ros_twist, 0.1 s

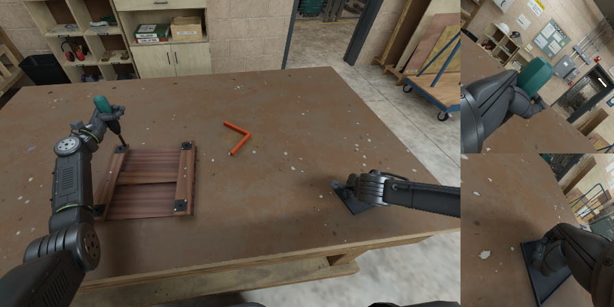R 425 -423 1, 0 0 -100, 81 -59 0, 0, tips 15 34 90, 16 45 91, 5 38 53, -8 35 48, -18 34 43. L 728 268 185, 50 -87 -1, -86 -50 -9, 0, tips 11 -37 97, 18 -23 95, 6 -33 64, -8 -32 64, -19 -31 62. Base. Camera 128 -12 598, 65 -8 -75, -12 -99 0

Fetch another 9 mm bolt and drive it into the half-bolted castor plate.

right_twist: {linear: {x: -0.002, y: 0.002, z: 0.043}, angular: {x: 0.00, y: 0.00, z: 0.00}}
right_gripper: {position: 0.000}
right_thumb: {thumb_x: 0.000, thumb_y: 0.000, thumb_z: 0.000}
right_index: {index_x: 0.000, index_y: 0.000, index_z: 0.000}
right_middle: {middle_x: 0.000, middle_y: 0.000, middle_z: 0.010}
right_ring: {ring_x: 0.000, ring_y: 0.000, ring_z: 0.000}
right_little: {little_x: -0.003, little_y: -0.001, little_z: 0.011}
left_twist: {linear: {x: -0.006, y: -0.002, z: -0.001}, angular: {x: 0.00, y: 0.00, z: 0.00}}
left_gripper: {position: 0.000}
left_thumb: {thumb_x: 0.000, thumb_y: 0.000, thumb_z: 0.000}
left_index: {index_x: 0.000, index_y: 0.000, index_z: 0.000}
left_middle: {middle_x: 0.000, middle_y: 0.000, middle_z: 0.000}
left_ring: {ring_x: 0.000, ring_y: 0.000, ring_z: 0.000}
left_little: {little_x: 0.000, little_y: 0.000, little_z: 0.000}
cmd_vel: {linear: {x: 0.000, y: 0.000}, angular: {z: 0.00}}
